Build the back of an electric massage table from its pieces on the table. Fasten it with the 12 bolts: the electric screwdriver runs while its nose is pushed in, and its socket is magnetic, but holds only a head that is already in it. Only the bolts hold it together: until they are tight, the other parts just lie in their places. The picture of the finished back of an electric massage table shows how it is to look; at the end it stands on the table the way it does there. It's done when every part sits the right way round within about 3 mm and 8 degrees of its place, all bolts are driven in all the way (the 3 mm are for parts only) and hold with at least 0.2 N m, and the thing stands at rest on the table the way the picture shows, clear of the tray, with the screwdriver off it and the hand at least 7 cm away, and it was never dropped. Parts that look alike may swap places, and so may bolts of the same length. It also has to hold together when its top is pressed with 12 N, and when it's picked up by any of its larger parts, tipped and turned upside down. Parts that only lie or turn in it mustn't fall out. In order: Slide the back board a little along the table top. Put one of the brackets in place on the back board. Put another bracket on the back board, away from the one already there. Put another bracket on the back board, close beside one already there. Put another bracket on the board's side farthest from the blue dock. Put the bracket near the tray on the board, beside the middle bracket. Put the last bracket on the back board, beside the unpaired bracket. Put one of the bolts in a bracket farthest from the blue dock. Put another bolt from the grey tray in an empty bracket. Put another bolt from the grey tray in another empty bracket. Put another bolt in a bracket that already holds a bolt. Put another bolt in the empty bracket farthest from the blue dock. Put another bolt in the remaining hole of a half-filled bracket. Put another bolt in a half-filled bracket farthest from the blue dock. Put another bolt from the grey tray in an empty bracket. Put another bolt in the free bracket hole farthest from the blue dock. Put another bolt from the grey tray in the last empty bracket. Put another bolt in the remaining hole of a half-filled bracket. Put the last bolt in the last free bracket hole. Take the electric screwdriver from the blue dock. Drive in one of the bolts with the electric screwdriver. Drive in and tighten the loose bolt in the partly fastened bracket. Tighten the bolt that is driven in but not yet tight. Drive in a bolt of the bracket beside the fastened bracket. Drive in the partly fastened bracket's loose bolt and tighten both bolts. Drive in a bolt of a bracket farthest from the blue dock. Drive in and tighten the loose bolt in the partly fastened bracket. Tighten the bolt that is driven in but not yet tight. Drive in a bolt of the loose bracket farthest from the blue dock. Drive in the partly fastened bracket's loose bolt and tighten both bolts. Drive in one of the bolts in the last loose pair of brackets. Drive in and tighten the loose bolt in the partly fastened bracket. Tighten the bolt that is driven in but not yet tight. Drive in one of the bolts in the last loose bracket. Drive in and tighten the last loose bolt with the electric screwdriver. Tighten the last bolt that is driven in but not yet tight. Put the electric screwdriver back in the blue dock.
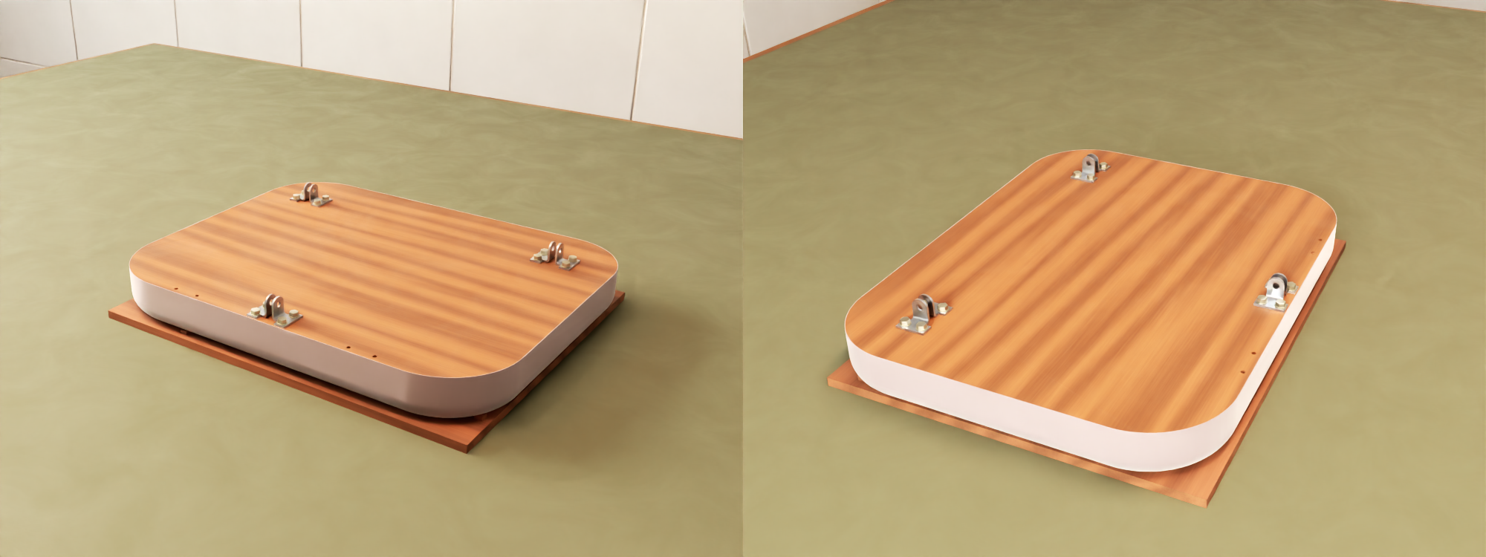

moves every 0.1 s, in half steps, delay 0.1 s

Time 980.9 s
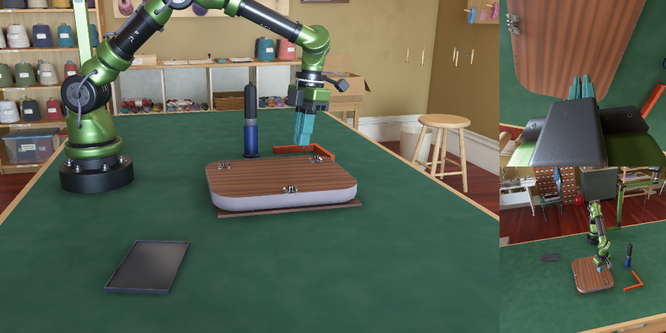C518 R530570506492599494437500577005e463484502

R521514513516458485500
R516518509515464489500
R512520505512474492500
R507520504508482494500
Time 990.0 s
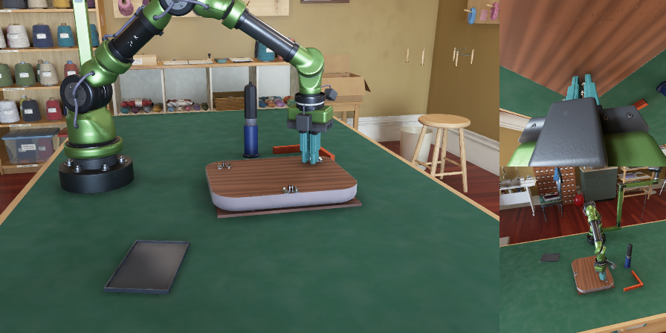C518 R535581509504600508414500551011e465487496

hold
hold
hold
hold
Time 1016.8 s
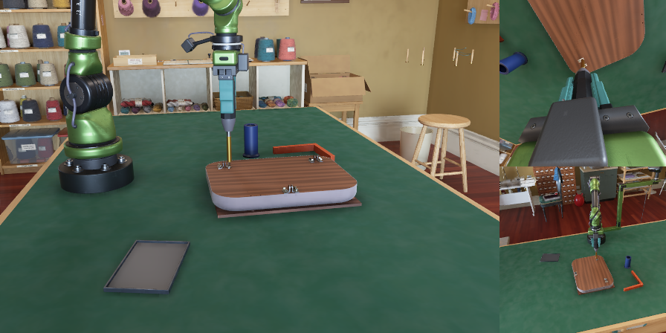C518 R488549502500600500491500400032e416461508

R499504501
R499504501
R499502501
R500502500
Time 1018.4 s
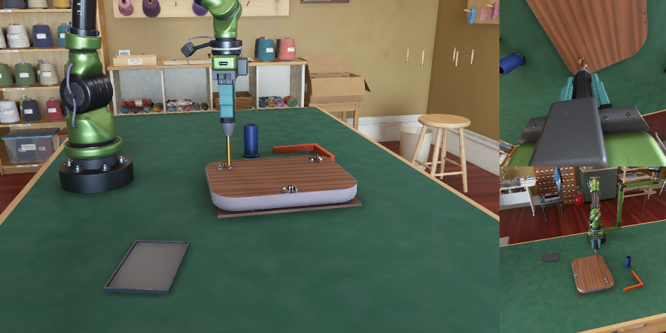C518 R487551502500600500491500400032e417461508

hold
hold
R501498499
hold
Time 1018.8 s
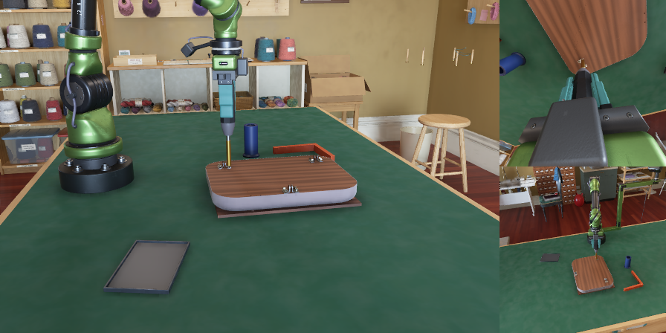C518 R487551502500600500491500400032e417461508

R503500500
hold
R500498503
R499498501
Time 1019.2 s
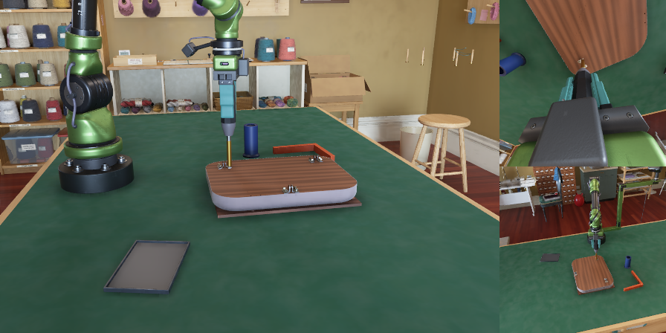C518 R488551502500600500491500400032e417461508

R497498500
hold
R499498499
R500498497
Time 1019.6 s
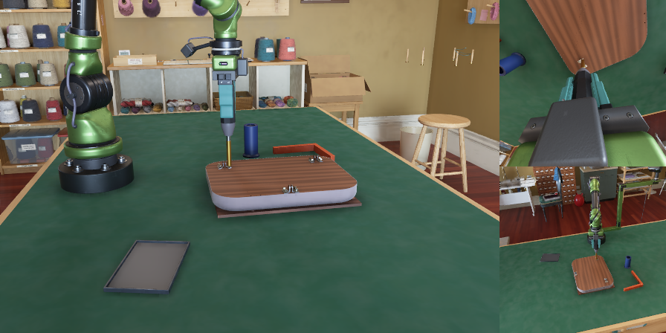C518 R487551502500600500491500400032e417461508

hold
R501500499
R500500500
hold
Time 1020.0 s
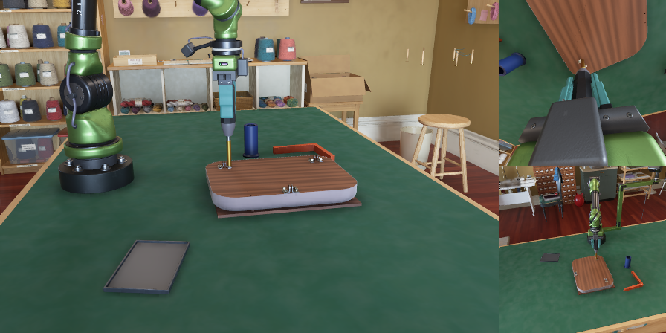C518 R487551502500600501491501400032e417461508

R499502501
R500502500
R500504500
hold
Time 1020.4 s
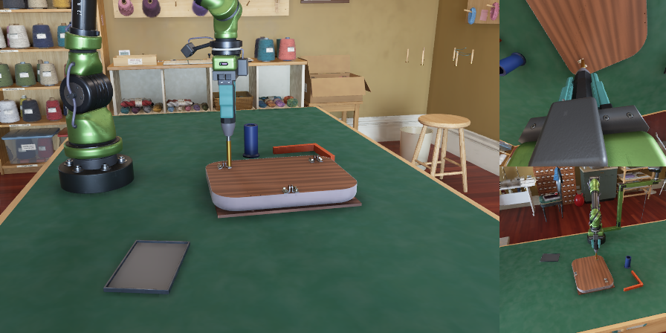C518 R487551502500600500491500400032e417461508

R500506500
R500508500
hold
hold
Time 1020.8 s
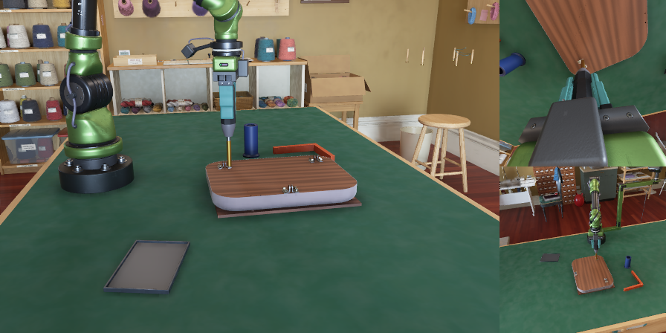C518 R487552502500600500491500400032e418461508

R499506499
hold
R497506500
hold
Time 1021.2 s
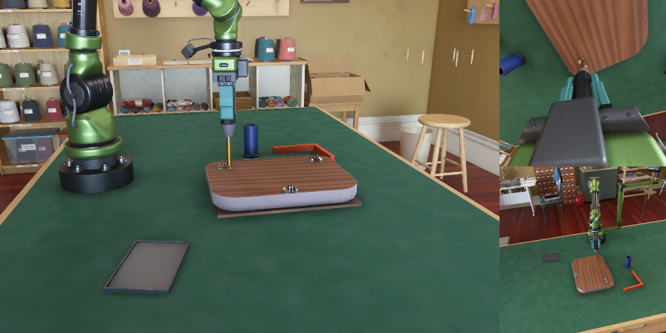C518 R487552502500600500491500400032e417461508

R497508500
R497508500499500501500
hold
hold
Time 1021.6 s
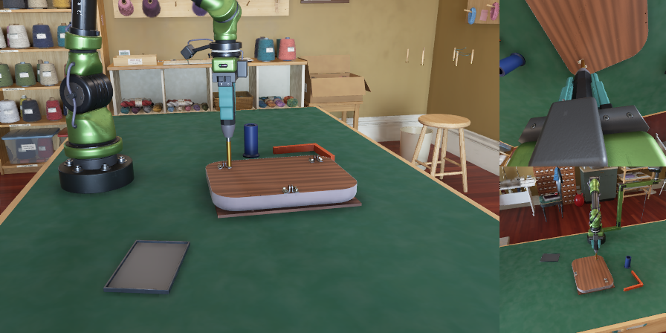C518 R487552502501600500491500400032e417461508

hold
hold
hold
R499504499
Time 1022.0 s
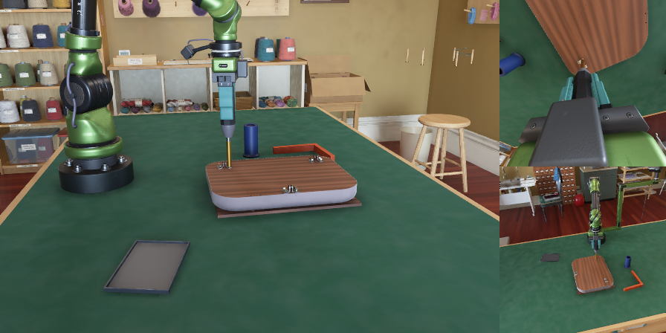C518 R487552502501600500491500400032e417461508

R497502500
R497500500
R497500500
hold
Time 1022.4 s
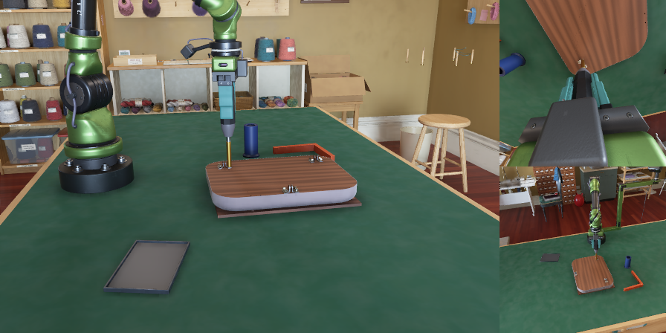C518 R487552502501600500491500400032e417461508

R499500499
hold
hold
hold
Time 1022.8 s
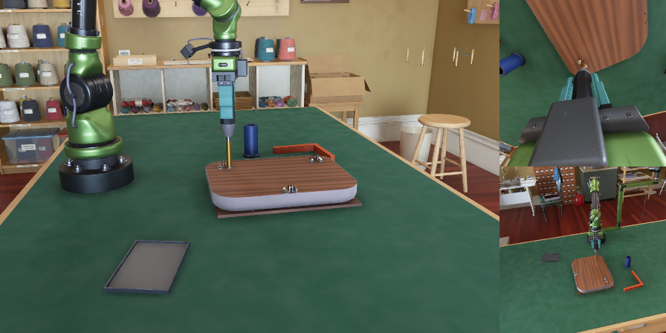C518 R487552502501600500491500400032e417461508

hold
hold
hold
hold
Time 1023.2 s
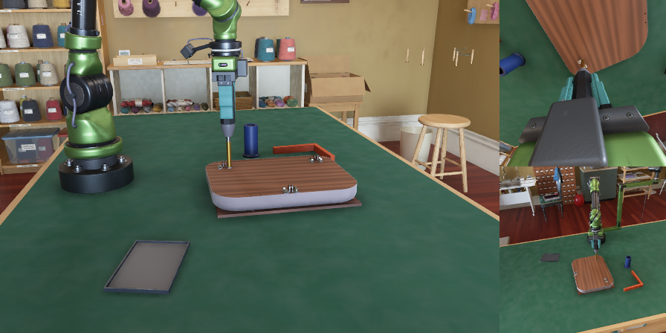C518 R487552502501600500491500400032e417461508

hold
hold
hold
hold
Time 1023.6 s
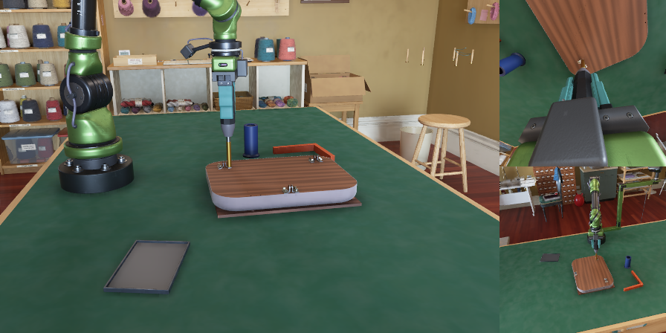C518 R487552502501600500491500400032e417461508

hold
hold
hold
hold
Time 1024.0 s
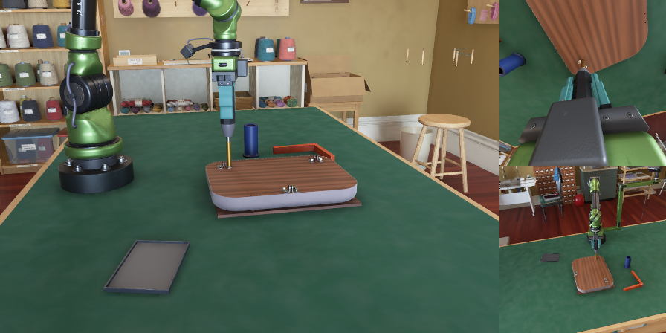C518 R487552502501600500491500400032e417461508

hold
hold
hold
hold
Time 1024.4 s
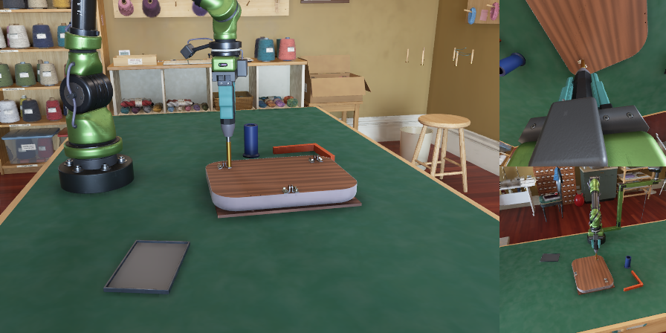C518 R487552502501600500491500400032e417461508

hold
R499500501
R499496501
R499492501
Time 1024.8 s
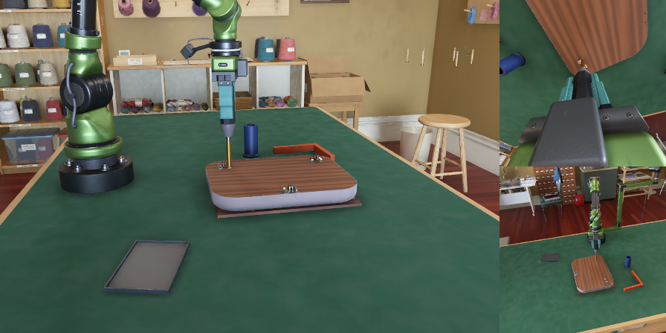C518 R487552502501600500491500400032e417461508

R500488500
R500488500
R502492504
R502496507
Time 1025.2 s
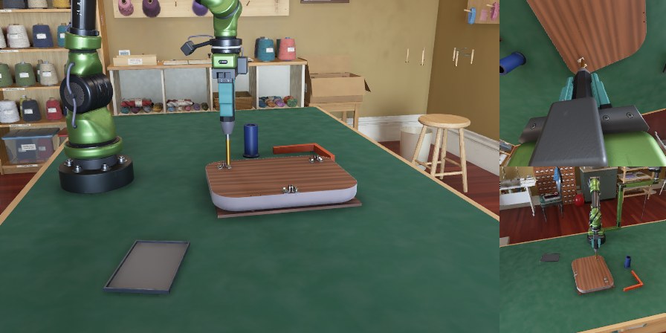C518 R487550503500600500491500400032e417461508

R502496510
R499498510
R499498510
hold
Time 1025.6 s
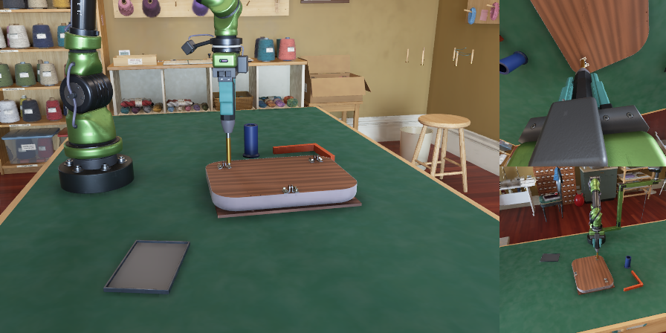C518 R487550505500600500491500400032e416461509

R500498503
hold
R500500500
hold
R501502499
hold
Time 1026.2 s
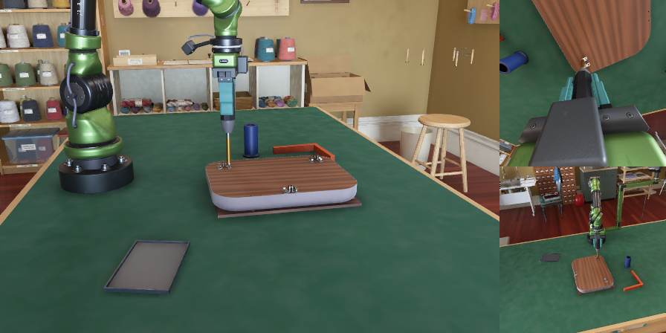C518 R487550505500600500491500400032e416461509

R500500500
R500500500
R500502500
hold
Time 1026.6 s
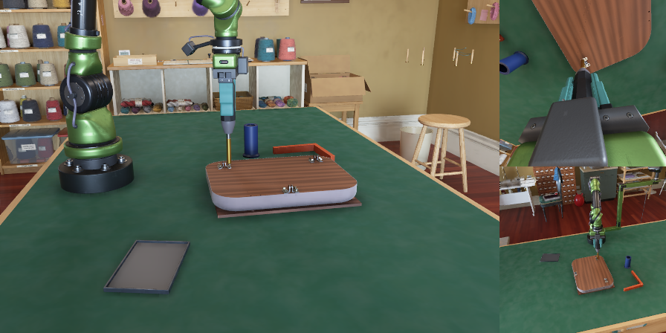C518 R487551505500600500491500400032e417461508

hold
hold
hold
hold
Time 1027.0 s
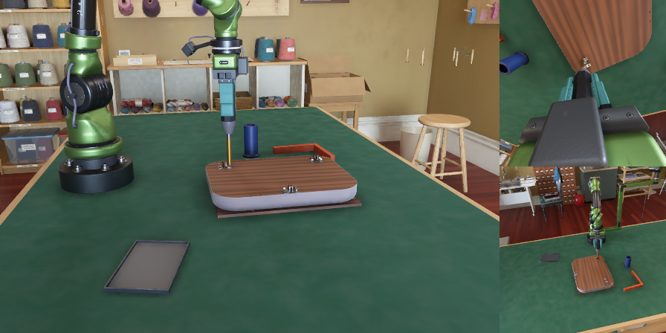C518 R487551505500600500491500400032e417461508

hold
hold
hold
hold
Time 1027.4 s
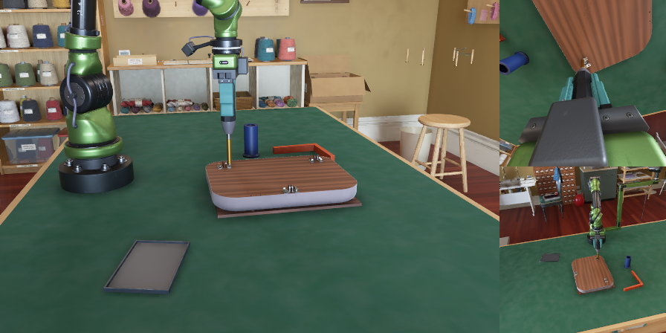C518 R487551505500600500491500400032e417461508

hold
R497500500
hold
R496500499
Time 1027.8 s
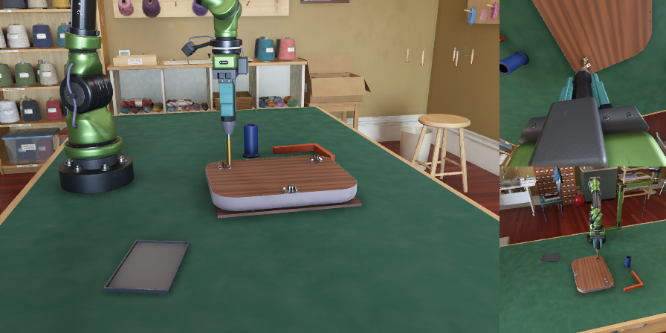C518 R487551505500600500491500400032e416461509

R496500499
R496500499
hold
hold
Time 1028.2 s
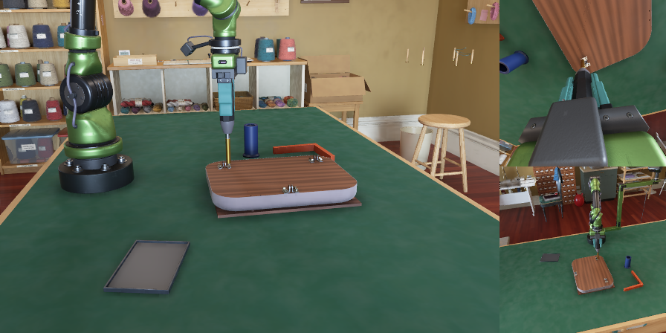C518 R487551505500600500491500400032e416461509

hold
hold
R503502500
hold
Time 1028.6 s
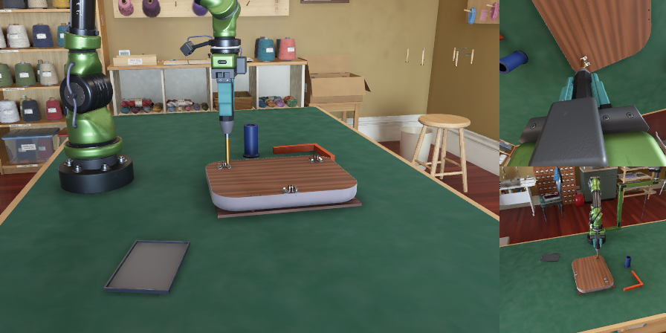C518 R487551505500600500491500400032e416461509

hold
hold
hold
hold
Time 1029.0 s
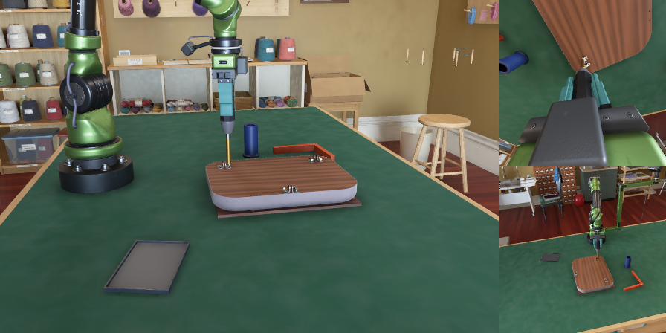C518 R487551505500600500491500400032e416461509

hold
hold
hold
hold
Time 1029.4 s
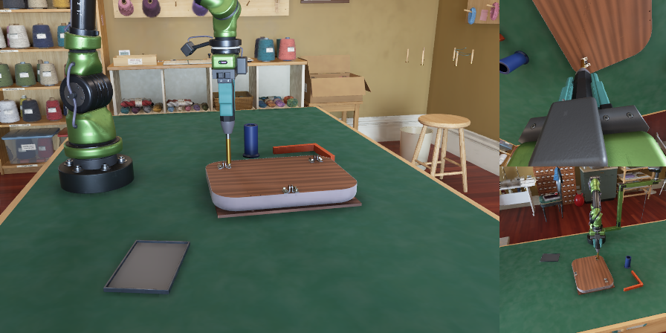C518 R487551505500600500491500400032e416461509

hold
hold
R500502500
hold
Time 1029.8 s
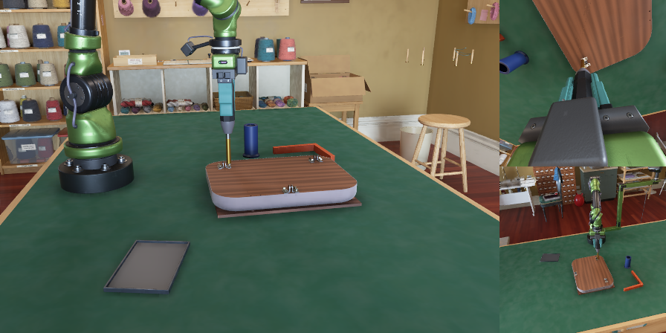C518 R487551505500600500491500400032e416461509

R499504499
R499506499
R499508499
hold
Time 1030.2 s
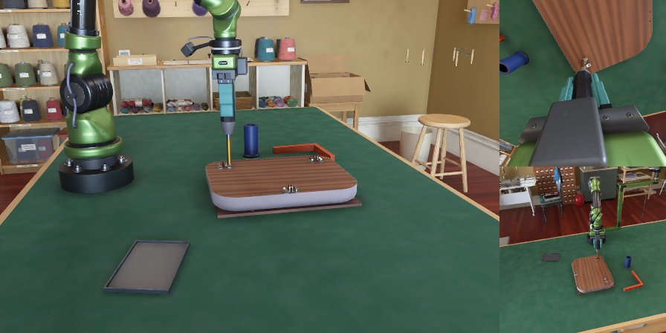C518 R487551505501600501491501400032e416461509

R497506500
hold
R496504499
R497502497
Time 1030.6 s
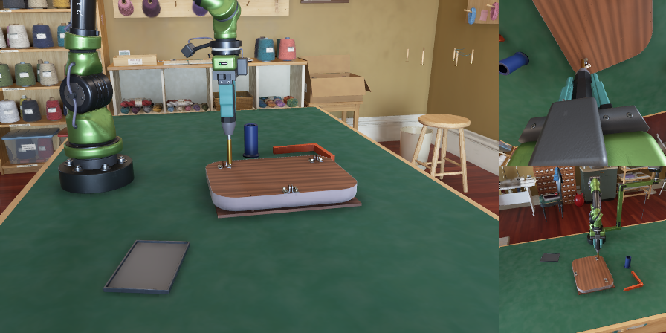C518 R487551505501600500491500400032e416461509

R497500497
hold
hold
hold
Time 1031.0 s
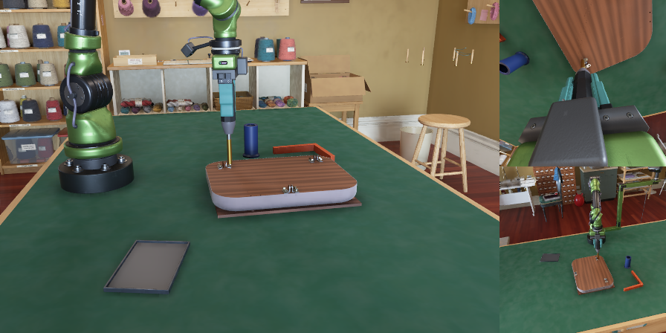C518 R487551505501600501491501400032e416461509

hold
hold
hold
hold
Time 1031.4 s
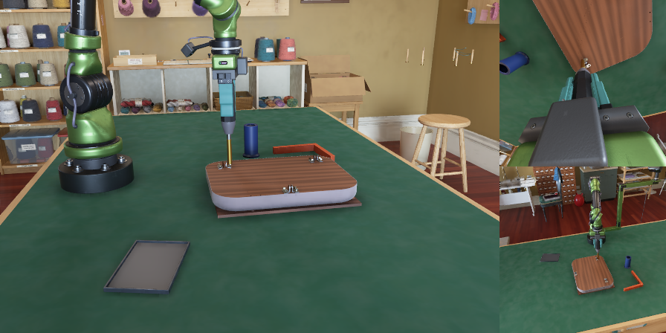C518 R487551505501600501491501400032e416461509

hold
hold
hold
R496502499
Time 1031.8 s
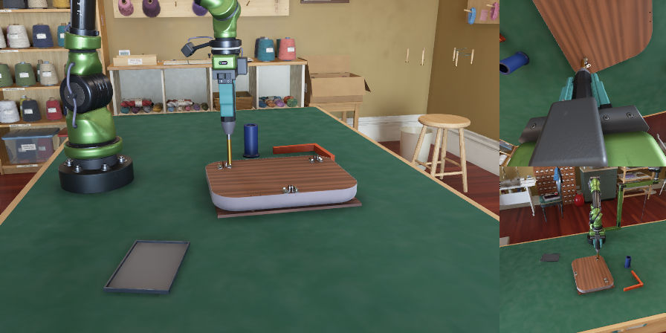C518 R487551505501600501491501400032e416461509

hold
hold
R496502499
hold
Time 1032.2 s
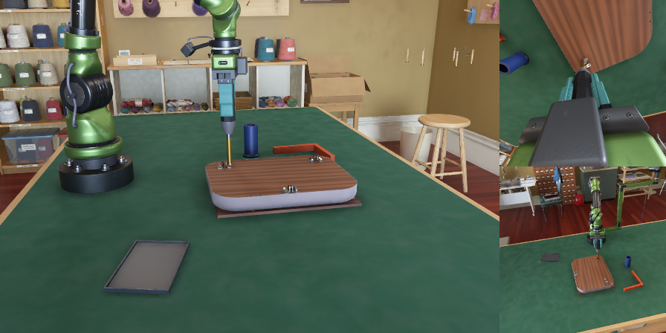C518 R487551505501600500491501400032e416461509

hold
R496498499
R497496497
R499496499
